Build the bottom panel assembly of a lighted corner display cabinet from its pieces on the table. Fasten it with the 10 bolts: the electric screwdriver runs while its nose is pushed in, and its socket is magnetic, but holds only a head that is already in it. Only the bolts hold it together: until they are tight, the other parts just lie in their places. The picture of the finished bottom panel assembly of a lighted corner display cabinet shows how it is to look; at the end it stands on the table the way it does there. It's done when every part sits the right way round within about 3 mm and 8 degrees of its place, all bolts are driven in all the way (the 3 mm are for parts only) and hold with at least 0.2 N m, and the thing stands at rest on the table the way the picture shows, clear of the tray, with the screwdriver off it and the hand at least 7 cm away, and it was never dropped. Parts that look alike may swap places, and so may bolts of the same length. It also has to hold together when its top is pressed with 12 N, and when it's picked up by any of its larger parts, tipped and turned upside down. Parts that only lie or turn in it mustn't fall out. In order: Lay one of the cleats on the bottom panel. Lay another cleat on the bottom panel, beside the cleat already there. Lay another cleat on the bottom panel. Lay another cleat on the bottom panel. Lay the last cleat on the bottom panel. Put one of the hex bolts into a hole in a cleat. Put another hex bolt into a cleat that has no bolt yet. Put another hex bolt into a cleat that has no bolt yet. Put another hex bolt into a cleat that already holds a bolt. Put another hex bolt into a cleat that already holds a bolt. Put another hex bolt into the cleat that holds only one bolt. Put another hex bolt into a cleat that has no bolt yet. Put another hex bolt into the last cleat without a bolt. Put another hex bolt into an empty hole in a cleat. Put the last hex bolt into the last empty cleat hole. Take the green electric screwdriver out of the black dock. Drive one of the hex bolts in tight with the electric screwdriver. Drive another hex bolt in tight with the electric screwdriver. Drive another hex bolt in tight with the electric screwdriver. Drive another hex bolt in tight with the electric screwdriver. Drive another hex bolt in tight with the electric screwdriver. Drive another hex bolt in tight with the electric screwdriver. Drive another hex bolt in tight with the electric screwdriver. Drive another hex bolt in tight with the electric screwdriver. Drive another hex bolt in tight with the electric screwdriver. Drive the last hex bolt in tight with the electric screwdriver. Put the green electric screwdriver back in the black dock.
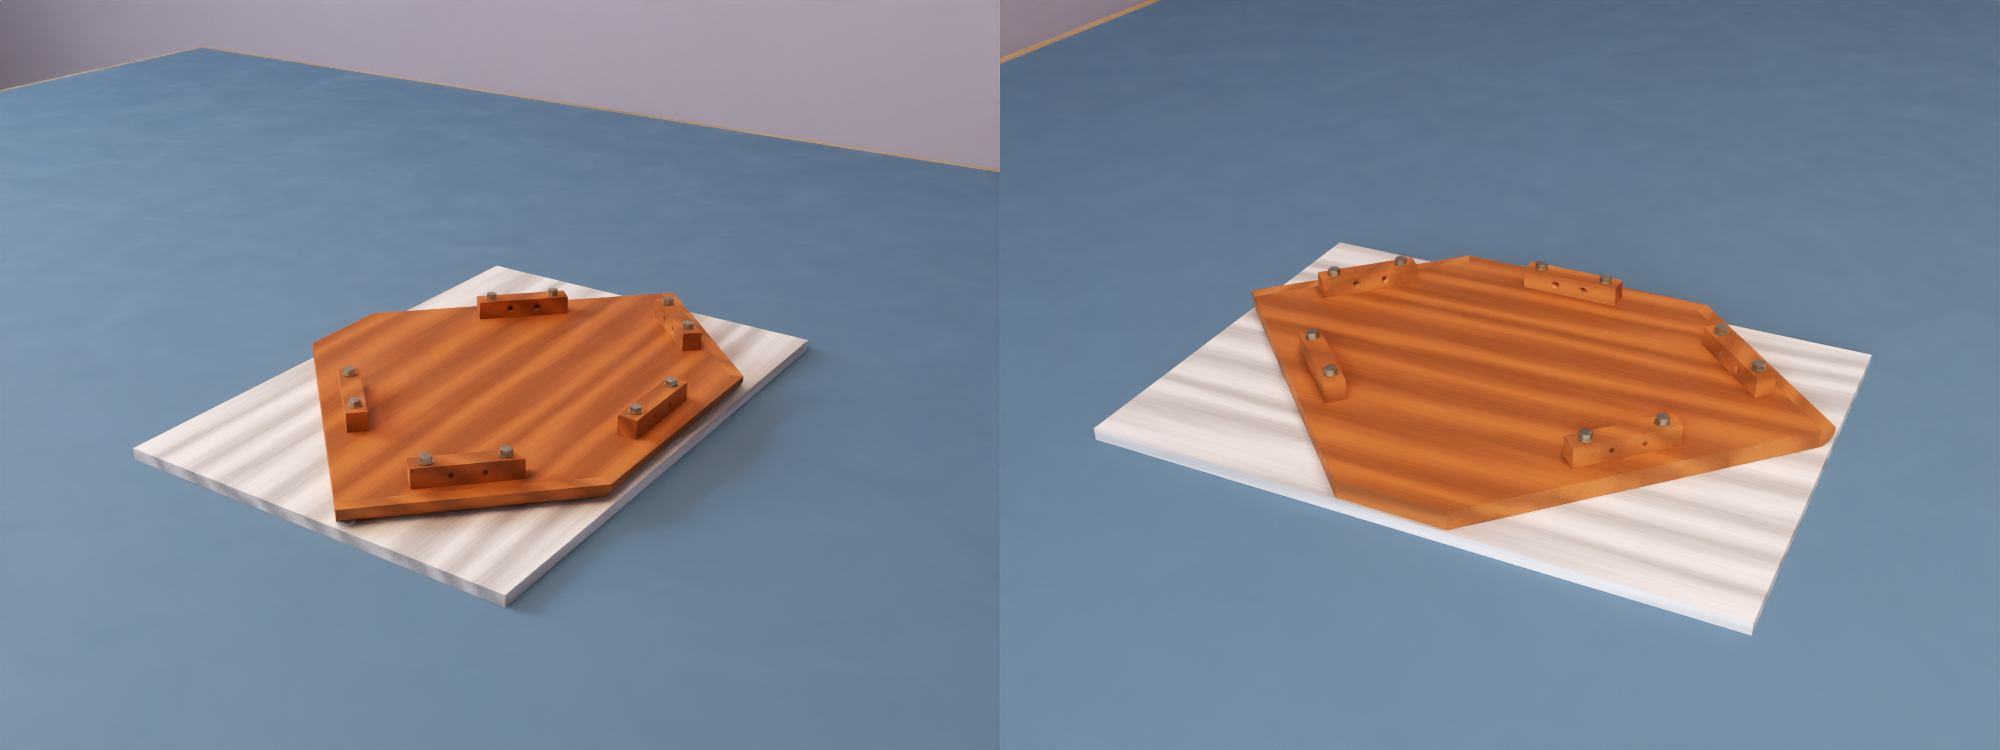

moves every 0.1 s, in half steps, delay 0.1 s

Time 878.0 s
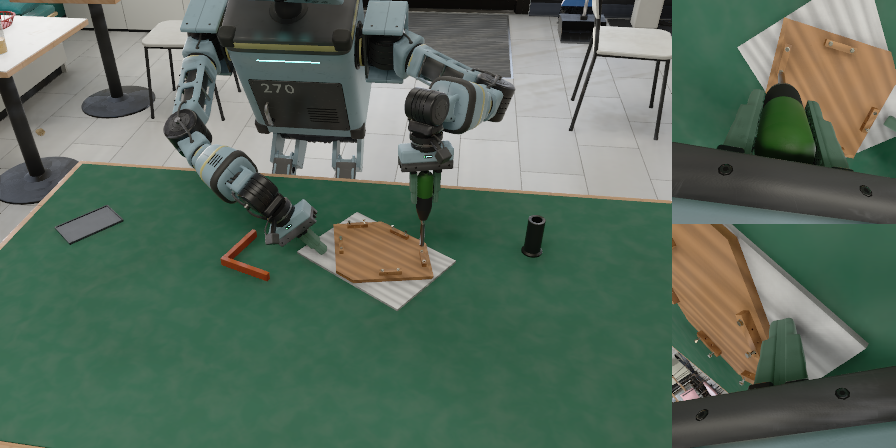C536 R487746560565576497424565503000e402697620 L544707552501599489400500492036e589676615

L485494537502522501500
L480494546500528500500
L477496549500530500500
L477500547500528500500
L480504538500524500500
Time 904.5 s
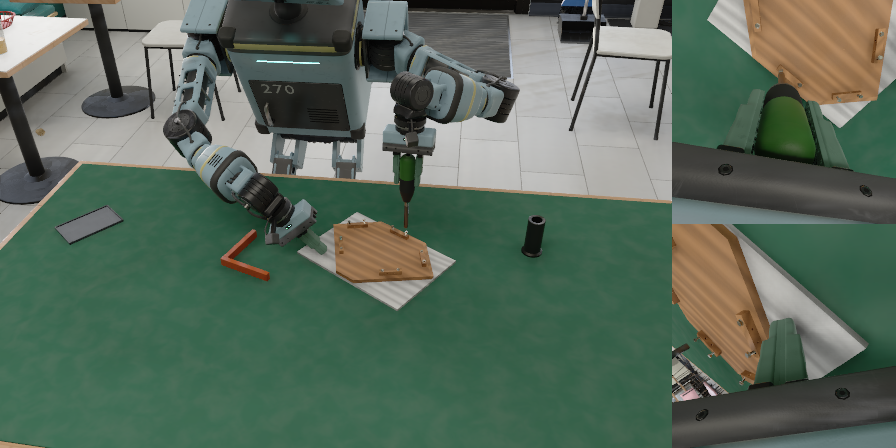C536 R487746560565576497424565503000e402697619 L536706569497599490404500527036e593680619

hold
hold
hold
hold
hold
hold
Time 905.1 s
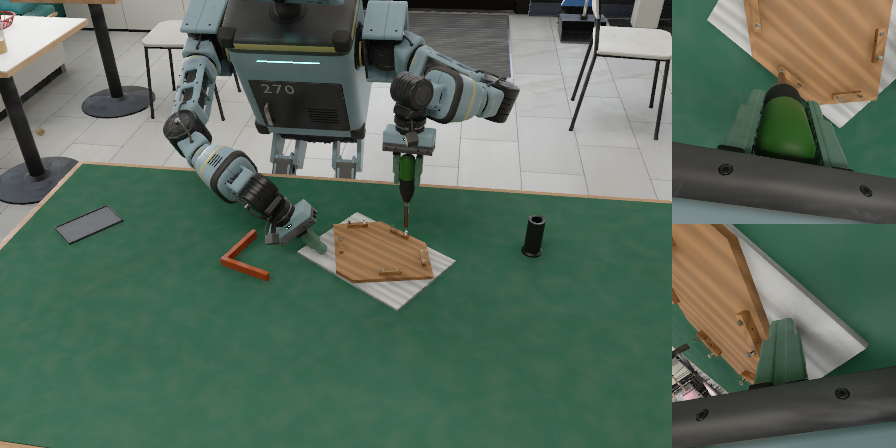C536 R487746560565576497424565503000e402697619 L536706569497599490404500527036e593680619

hold
hold
hold
hold
hold
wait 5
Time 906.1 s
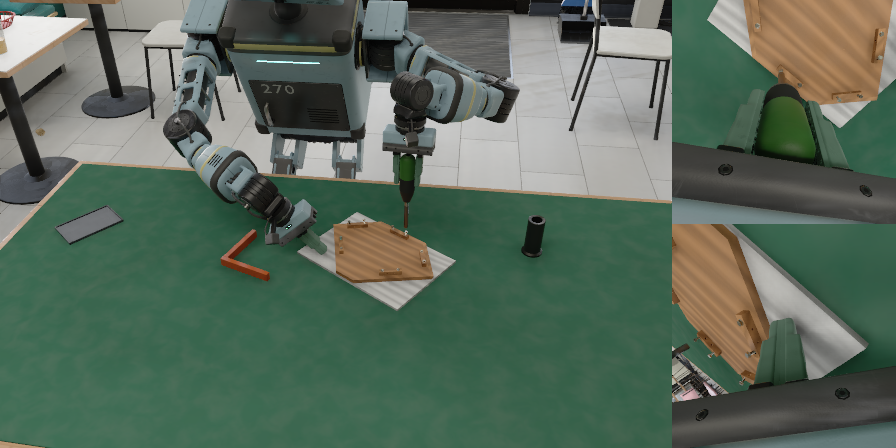C536 R487746560565576497424565503000e402697619 L536706569497599490404500527036e593680619

hold
hold
hold
hold
L502502499500506500500
L502506499500510500500e505492504
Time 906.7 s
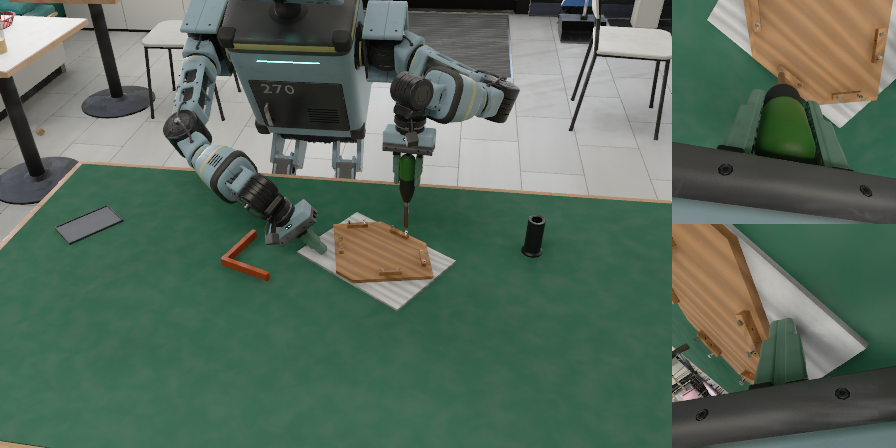C536 R487746560565576497424565503000e402697619 L536706569497599490404500527036e593680619

L501508498500514500500
L501508498500514500500e505490504
L501508498500510500500
L501504496500508500500
L501504498
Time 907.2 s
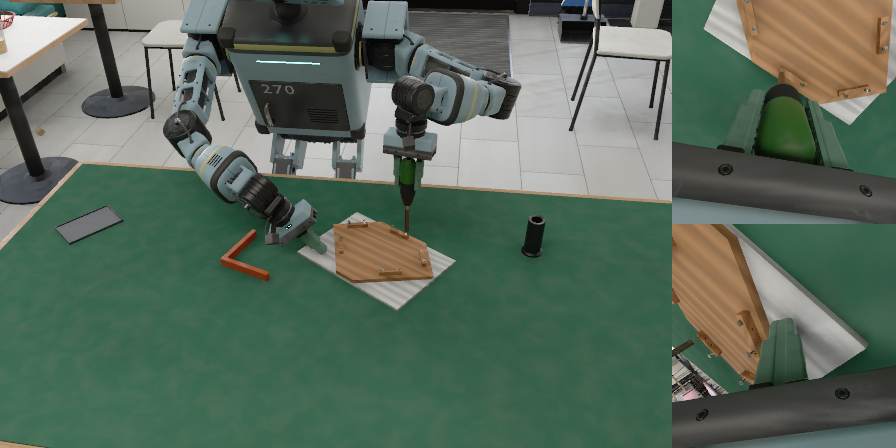C536 R487746560565576497424565503000e402697619 L536708568497599490407500538036e594678620

L501502498
hold
hold
hold
hold
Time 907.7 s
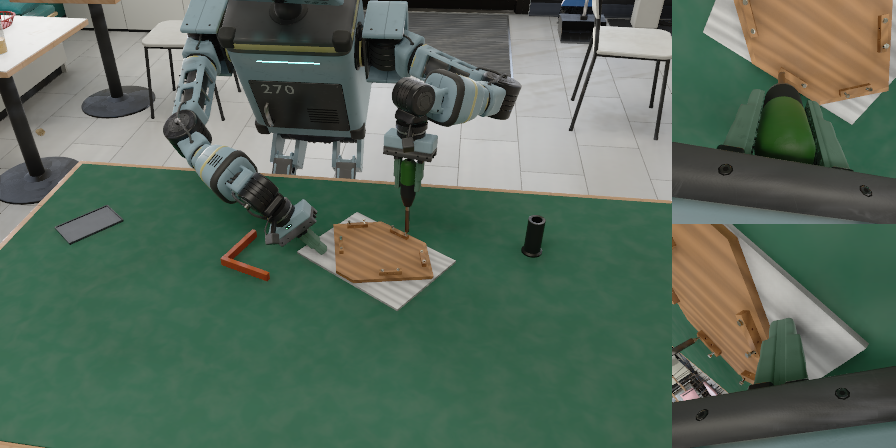C536 R487746560565576497424565503000e402697619 L536709568496599491408500539036e594678620

hold
hold
hold
hold
hold
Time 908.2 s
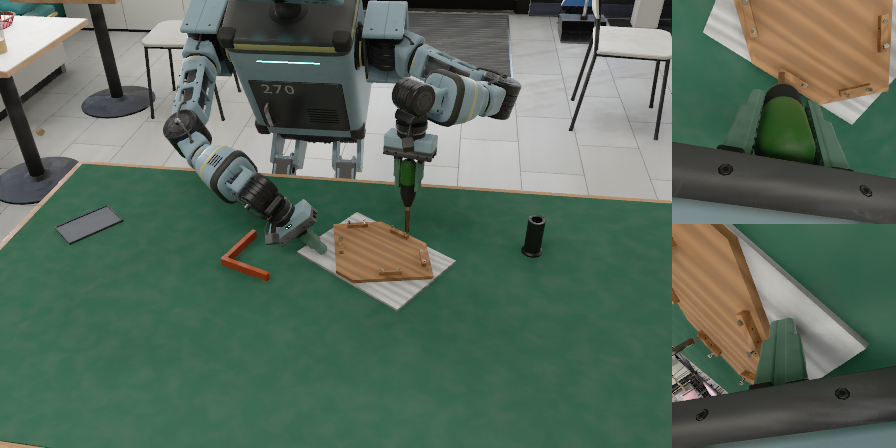C536 R487746560565576497424565503000e402697619 L536709568496599491408500539036e594678620

hold
hold
hold
hold
hold
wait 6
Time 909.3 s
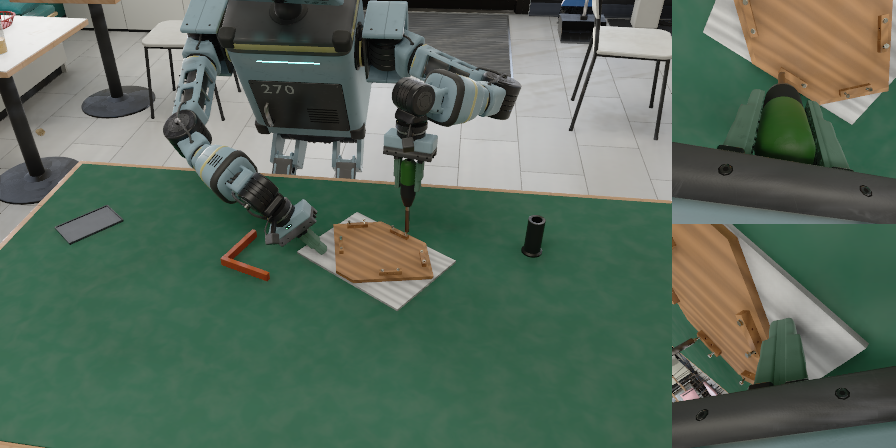C536 R487746560565576497424565503000e402697619 L536709568496599491408500539036e594678620

hold
hold
hold
hold
hold
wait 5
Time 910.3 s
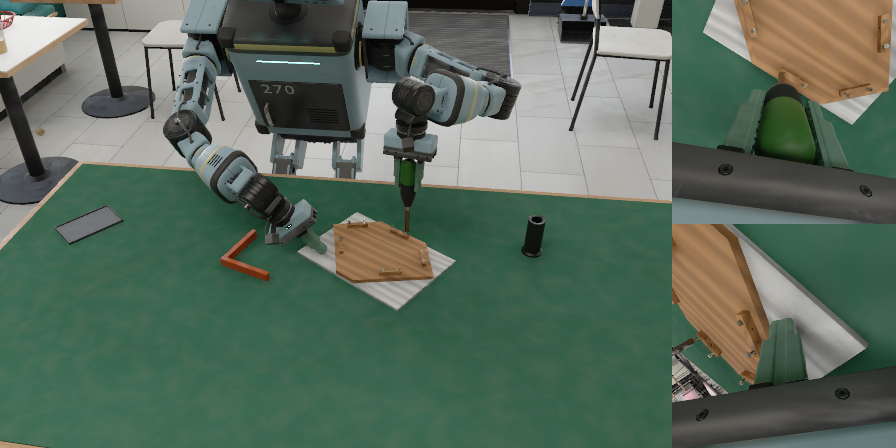C536 R487746560565576497424565503000e402697619 L536709568496599491408500539036e594678620

hold
hold
hold
hold
hold
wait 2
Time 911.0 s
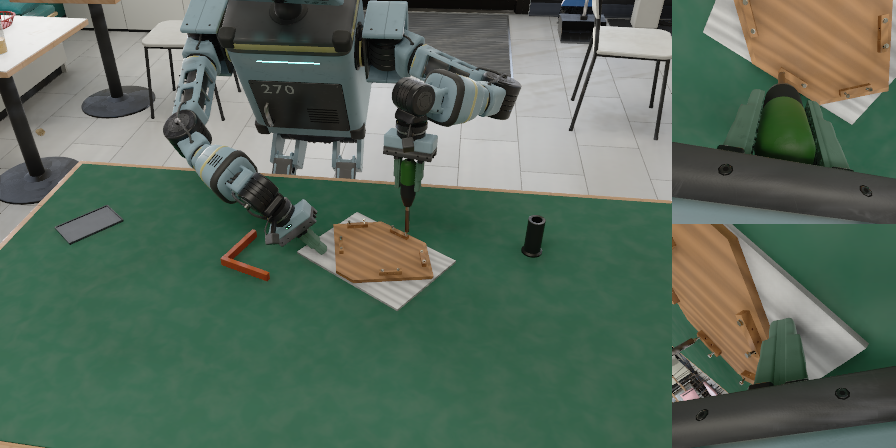C536 R487746560565576497424565503000e402697619 L536709568496599491408500539036e594678620

hold
hold
hold
hold
hold
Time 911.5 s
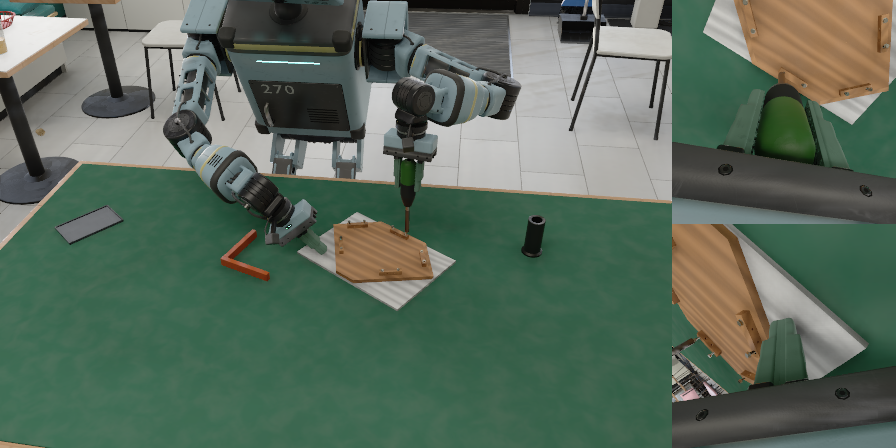C536 R487746560565576497424565503000e402697619 L536709568496600491408500539036e594678620

hold
hold
hold
hold
hold
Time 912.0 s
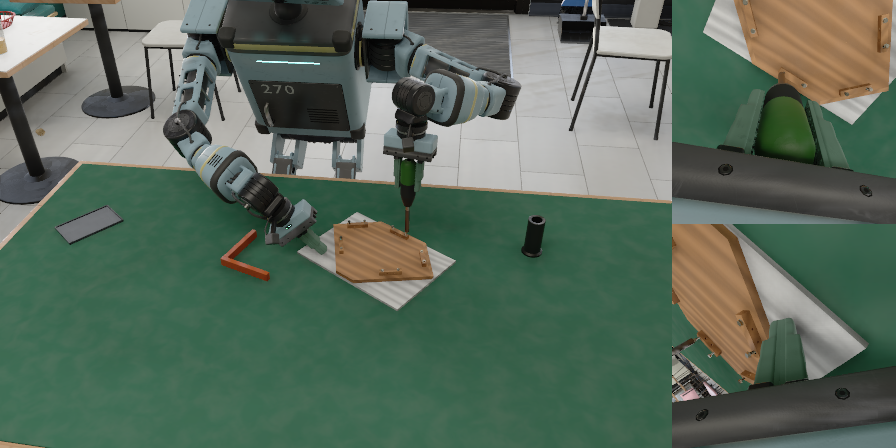C536 R487746560565576497424565503000e402697619 L536709568496600491408500539036e594678620

L500500500
L498498499
hold
L496500501
hold
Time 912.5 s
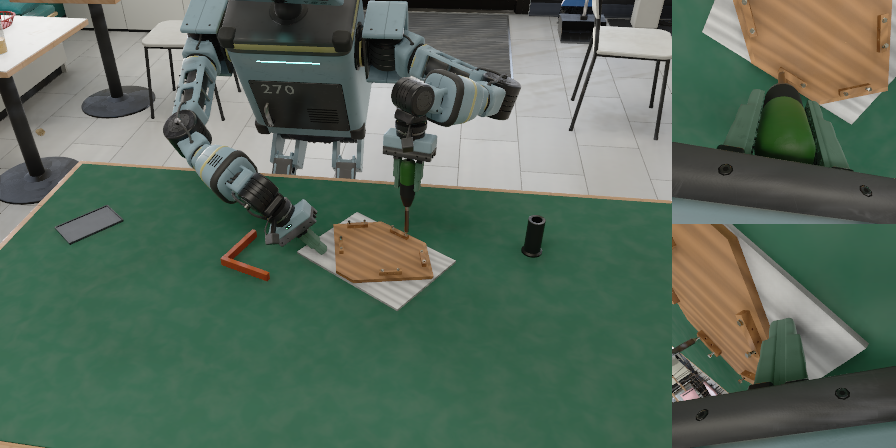C536 R487746560565576497424565503000e402697619 L536709568497600491408500539036e594678620

hold
L498500499
L496500501
hold
hold
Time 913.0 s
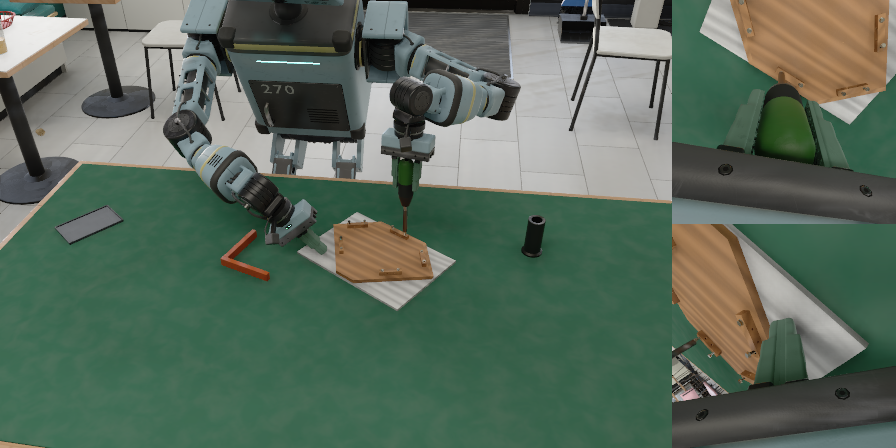C536 R487746560565576497424565503000e402697619 L535709568497599491408501539036e594678620

L503500497
hold
L503498497
hold
L501500496
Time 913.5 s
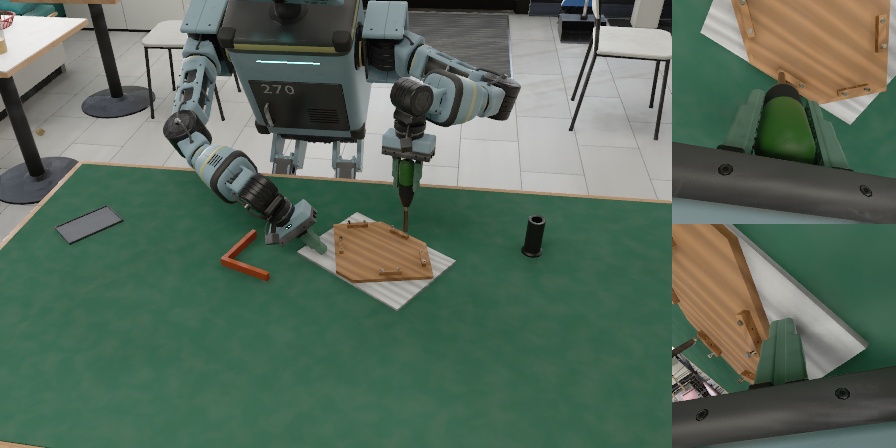C536 R487746560565576497424565503000e402697619 L535709568496600491408500539036e594678620

L501500498
hold
hold
hold
hold
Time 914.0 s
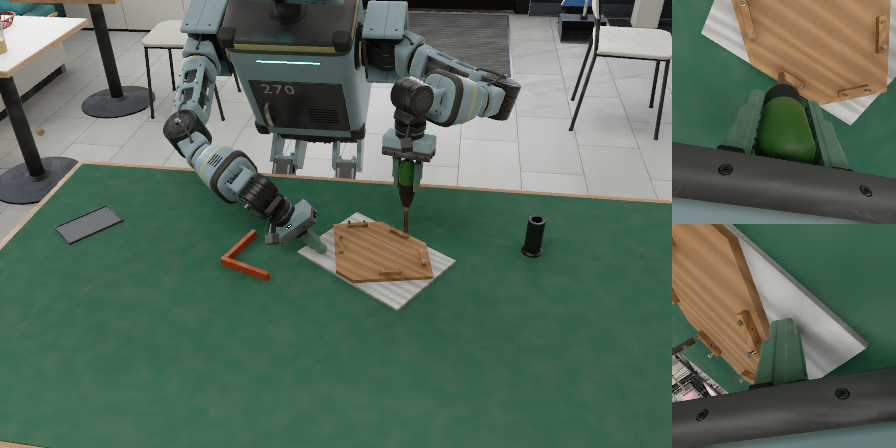C536 R487746560565576497424565503000e402697619 L535709568496599491408501539036e594678620

hold
hold
Le489534497
hold
hold
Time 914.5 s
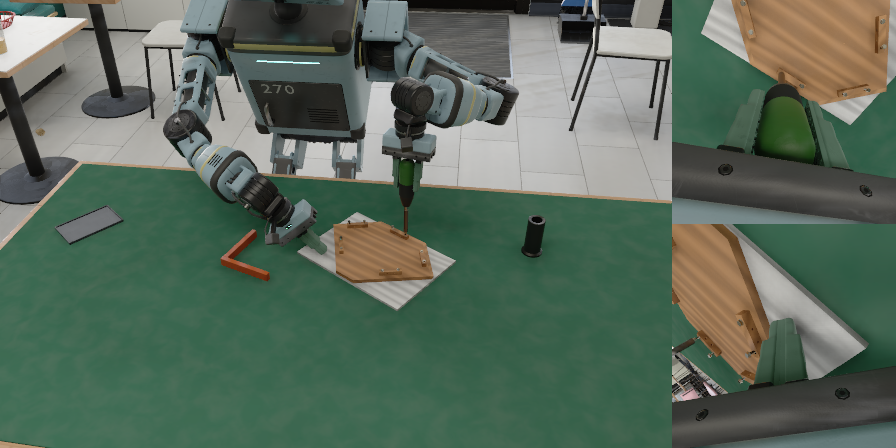C536 R487746560565576497424565503000e402697619 L535709568496599490408500540036e593681620

hold
hold
hold
hold
hold
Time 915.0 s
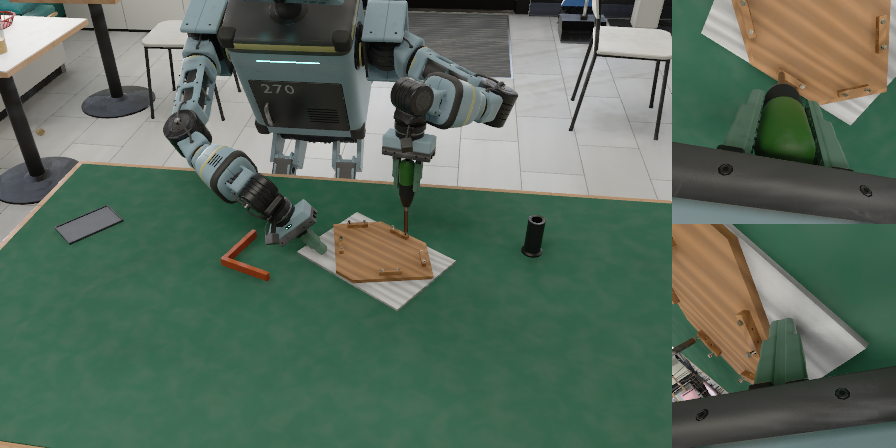C536 R487746560565576497424565503000e402697619 L535709568496599491408501539036e592683619

hold
hold
hold
hold
hold
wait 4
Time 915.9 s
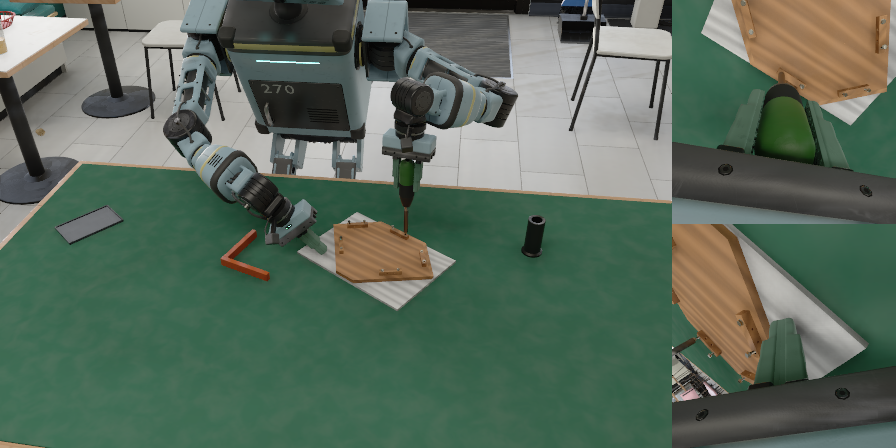C536 R487746560565576497424565503000e402697619 L535709568496599491408500539036e592683619

hold
hold
hold
hold
hold
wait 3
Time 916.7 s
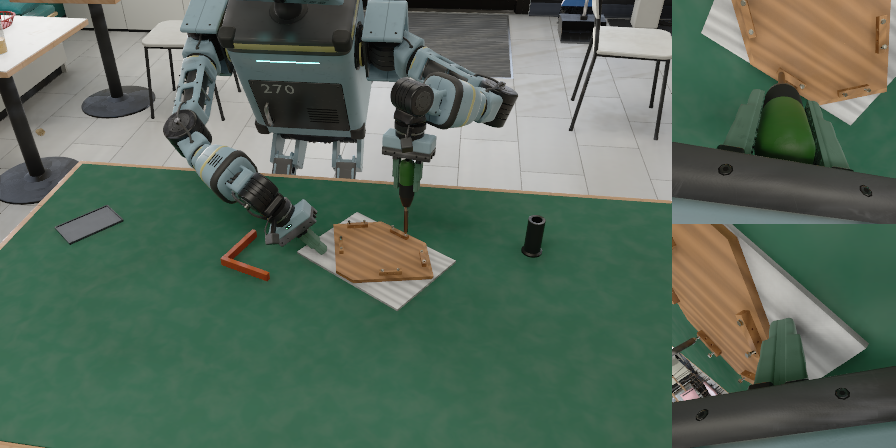C536 R487746560565576497424565503000e402697619 L535709568496599491408500539036e592683619

hold
hold
hold
hold
hold
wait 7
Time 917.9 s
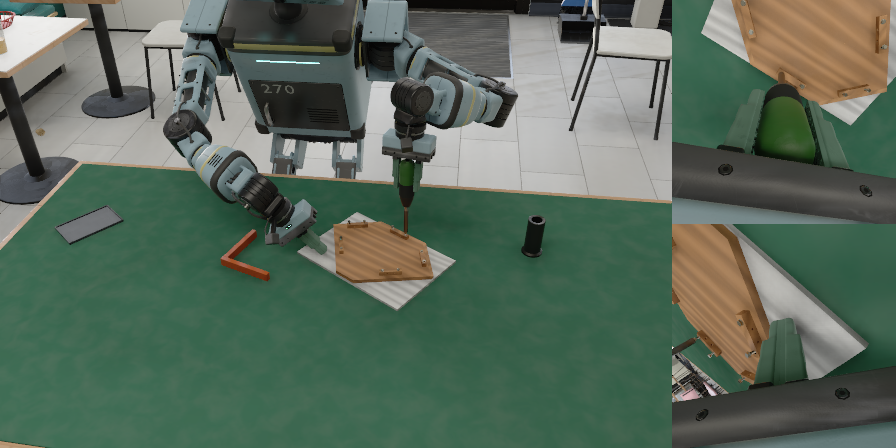C536 R487746560565576497424565503000e402697619 L535709568496599491408501539036e592683619

hold
hold
hold
L500496500
L500494500e504490501
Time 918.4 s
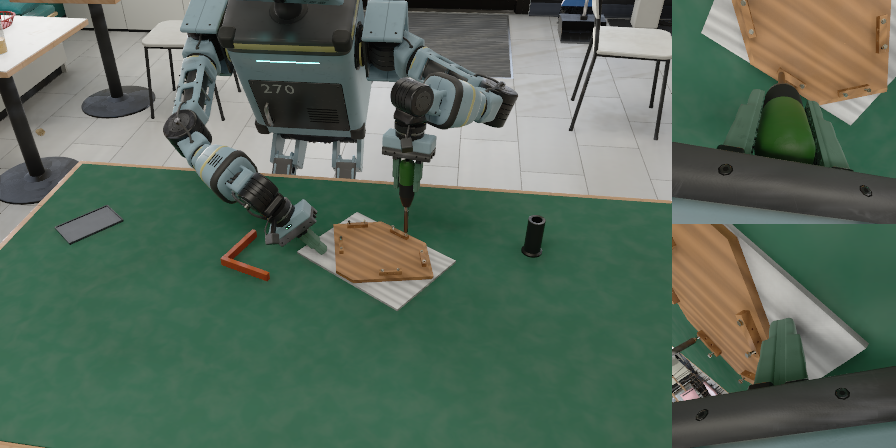C536 R487746560565576497424565503000e402697619 L535709568497599491408501539036e592683619

L502490499
L504488499e506484502
L502488499
L502488501e506484502
hold
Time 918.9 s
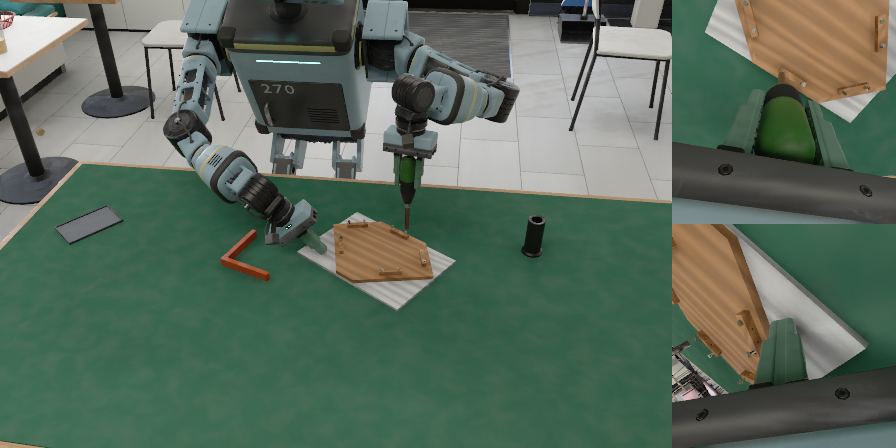C536 R487746560565576497424565503000e402697620 L536707568497600491408500539036e593680620

hold
L501498498
hold
hold
hold
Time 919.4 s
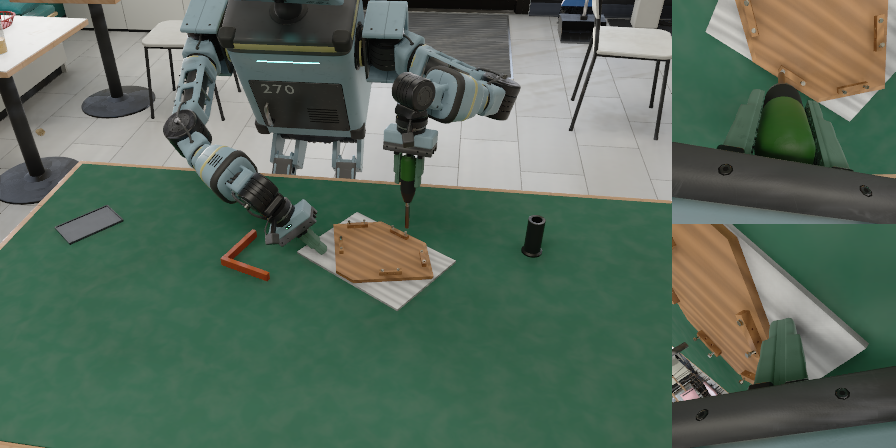C536 R487746560565576497424565503000e402697619 L536706568496600491408500539036e593678620

hold
hold
hold
hold
hold
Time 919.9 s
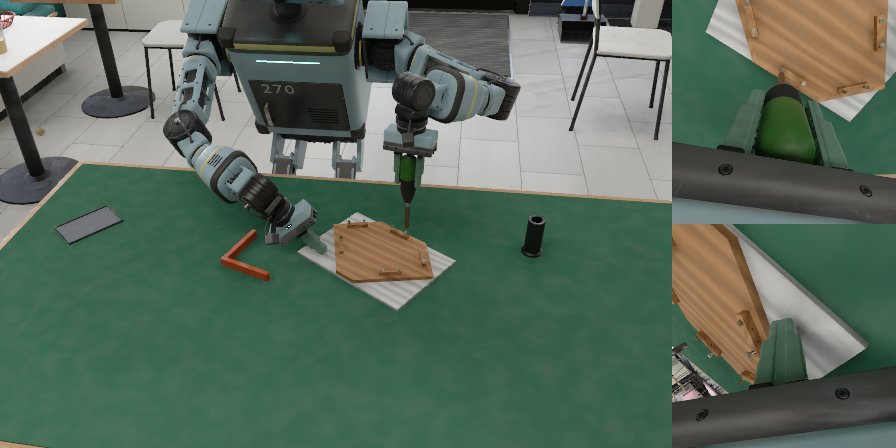C536 R487746560565576497424565503000e402697619 L536706568496600491408500539036e593678620

hold
hold
hold
hold
hold
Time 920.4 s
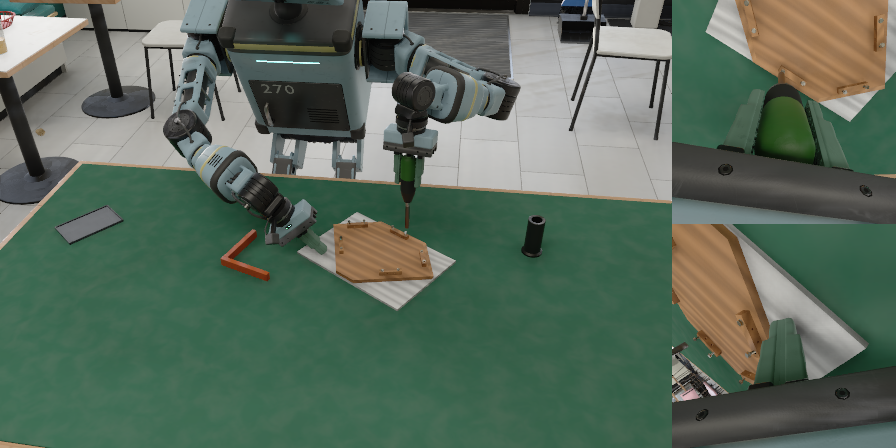C536 R487746560565576497424565503000e402697619 L536706568496600491408500539036e593678620

hold
hold
hold
hold
hold
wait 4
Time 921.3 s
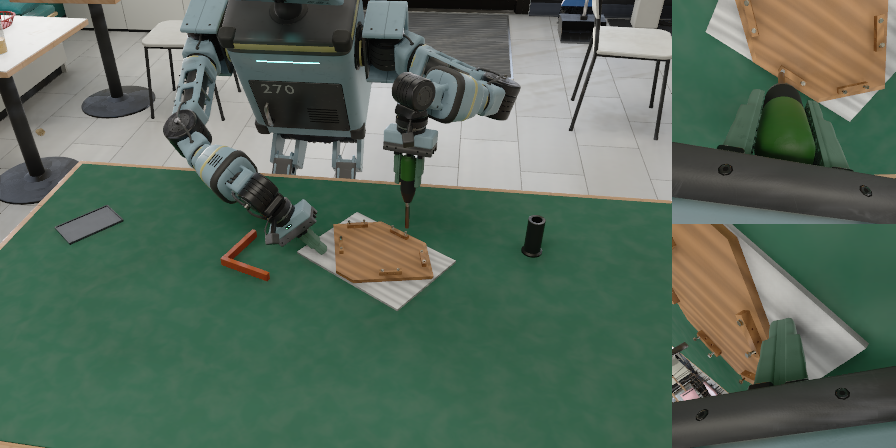C536 R487746560565576497424565503000e402697619 L536706568496600491408500539036e593678620

hold
hold
hold
hold
hold
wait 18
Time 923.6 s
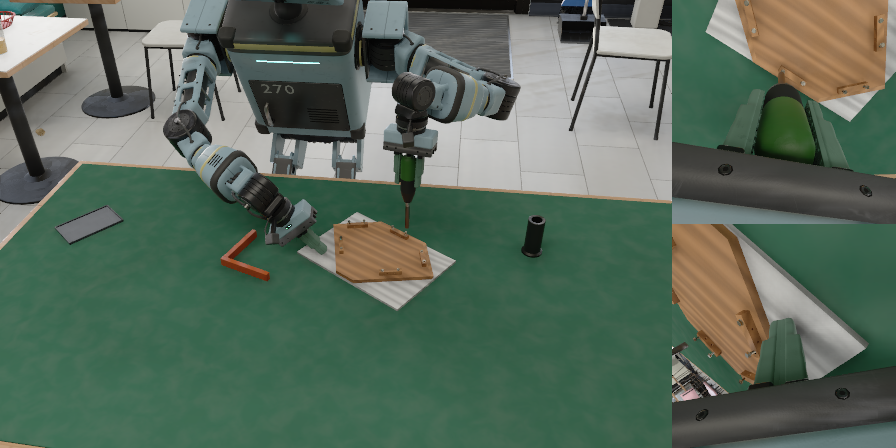C536 R487746560565576497424565503000e402697619 L536706568497600491408500539036e593678620

hold
hold
hold
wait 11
L500500500500504500500
L499504498500510500500
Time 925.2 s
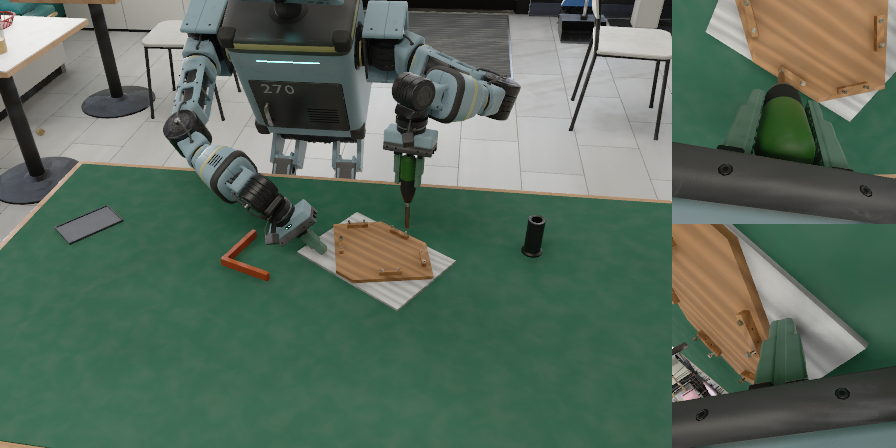C536 R487746560565576497424565503000e402697619 L536706568496600491408500540036e593678620

L499506498500514500500
L498508499500516500500
L498508499500514500500
L498506499500510500500
L499504498
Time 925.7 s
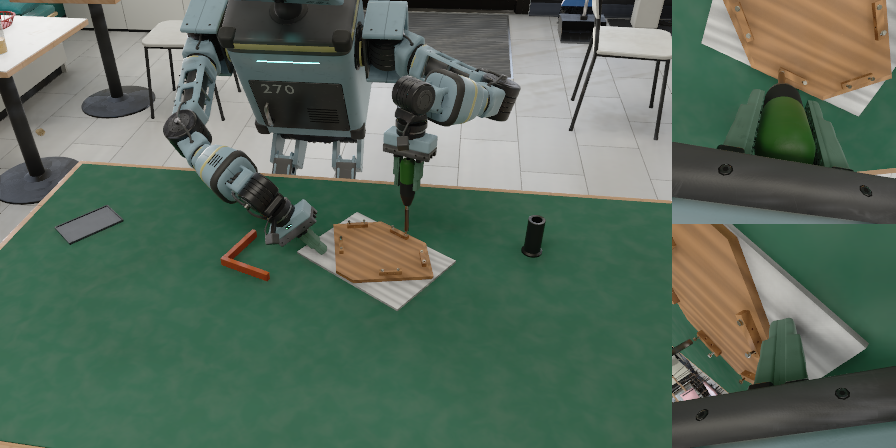C536 R487746560565576497424565503000e402697619 L536708568496600491414501551036e593679620

L501504498500502500500
hold
L500500500
hold
hold
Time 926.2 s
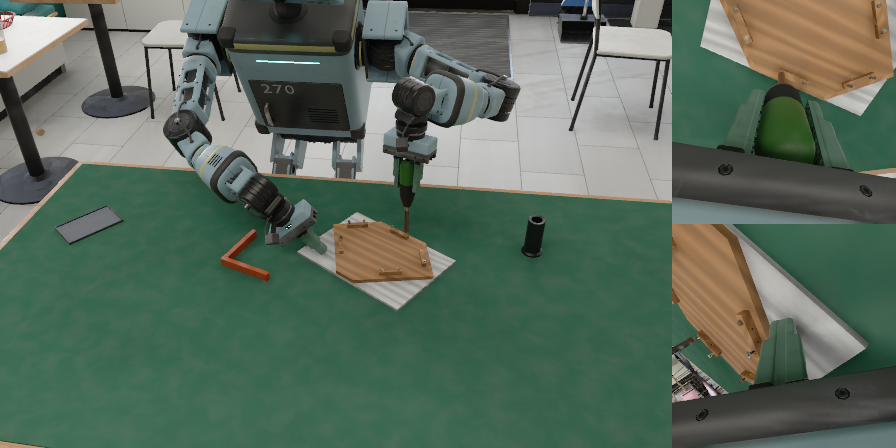C536 R487746560565576497424565503000e402697619 L535709568495599491415501552036e594679620

hold
hold
hold
hold
hold
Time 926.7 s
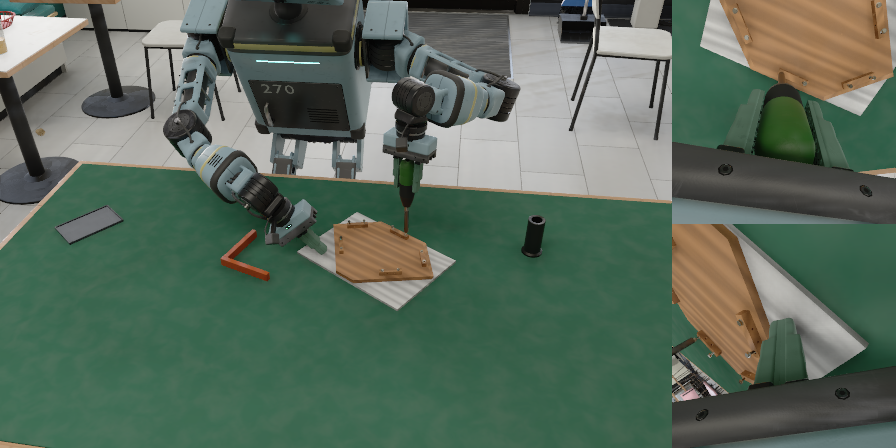C536 R487746560565576497424565503000e402697619 L535709568495599491415501552036e593679620

hold
hold
hold
hold
hold
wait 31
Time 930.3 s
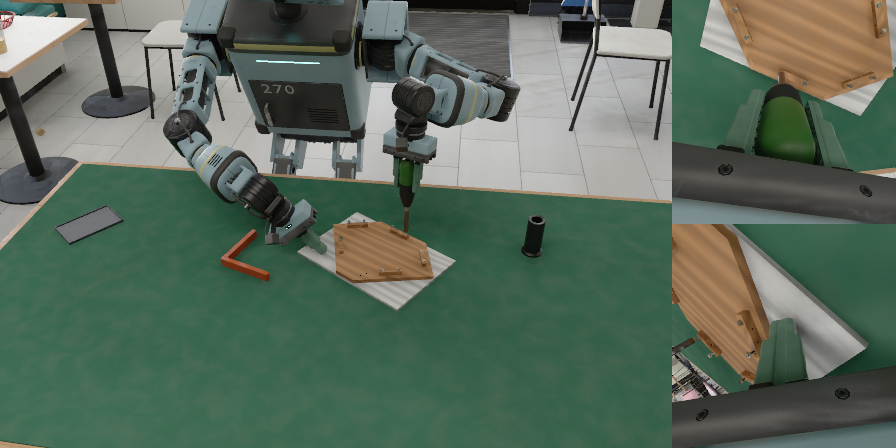C536 R487746560565576497424565503000e402697619 L535709568495600491415501552036e593679620

hold
hold
L498498499
hold
L496500499
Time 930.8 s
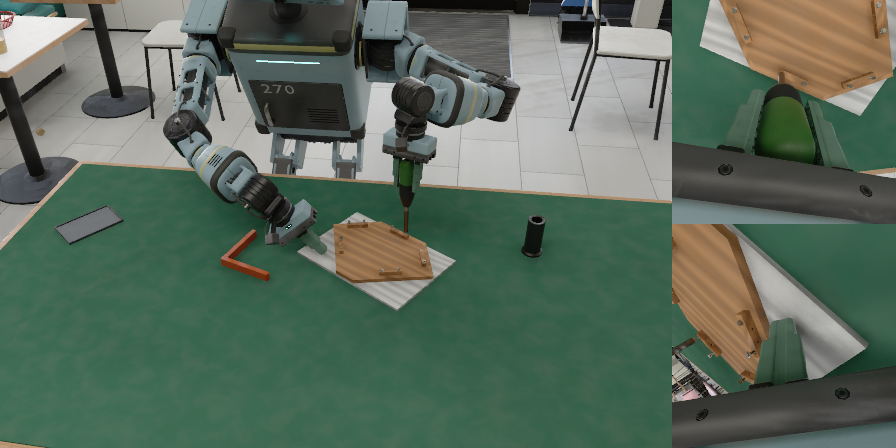C536 R487746560565576497424565503000e402697619 L535709568495600491415501552036e593679620

hold
L498500501
hold
L498500499
hold
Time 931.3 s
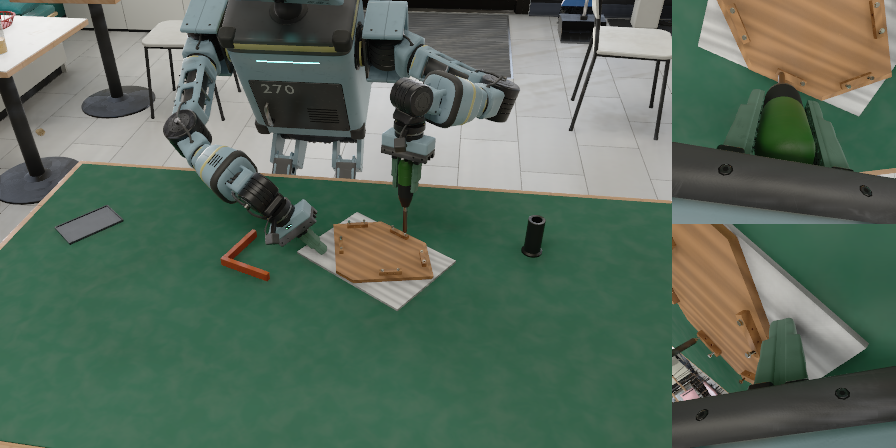C536 R487746560565576497424565503000e402697619 L535709568495599491415501552036e593679620

L501500498
L502500499
L504498499
L504500501
hold
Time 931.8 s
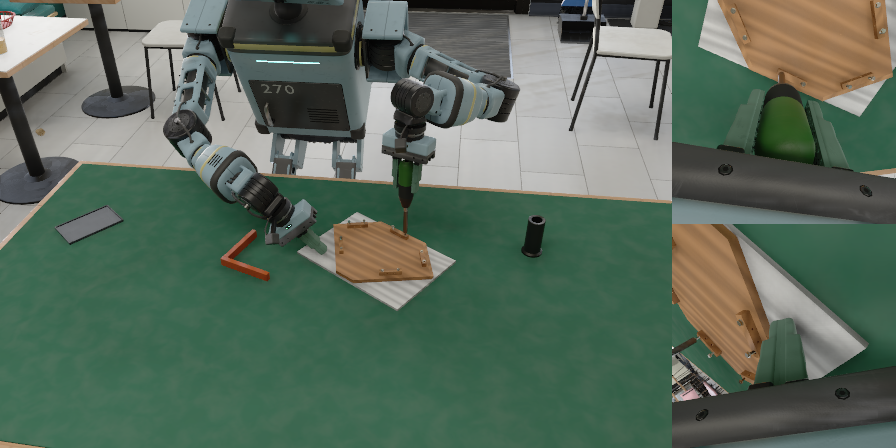C536 R487746560565576497424565503000e402697619 L535709568495600491415501552036e593679620

L501500498
L501500498
hold
hold
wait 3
Le490528497
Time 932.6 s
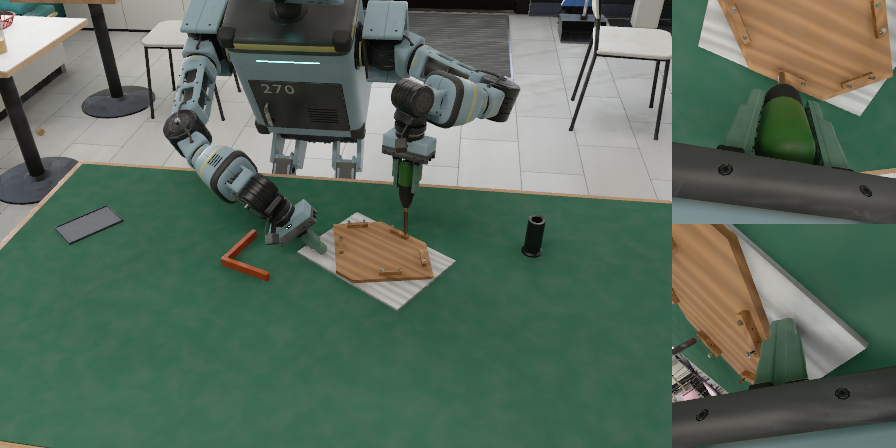C536 R487746560565576497424565503000e402697619 L535709568495600491415501552036e593679620

hold
hold
hold
hold
hold
